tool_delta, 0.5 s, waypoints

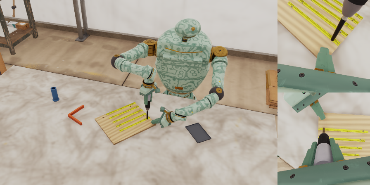R 58 1075 1292, 0 100 -1, -64 0 -76, 31. L 95 1214 1253, -74 60 32, 40 0 92, 0. Base. Camera 1240, 0 61 79, 100 0 0

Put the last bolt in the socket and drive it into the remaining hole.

R500500504501500500490 L496500503500499500500 B500500500
